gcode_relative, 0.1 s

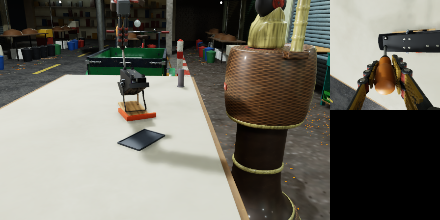R 691 46 318, 12 -33 -94, -32 88 -35, 34. Base. Camera 454 1289 400, 3 -95 -31, -100 -3 1

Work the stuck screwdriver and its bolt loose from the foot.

G91 G1 X-0.6 Y0.8 Z2.1 A0.4 B0.2 C0.0 S18.4
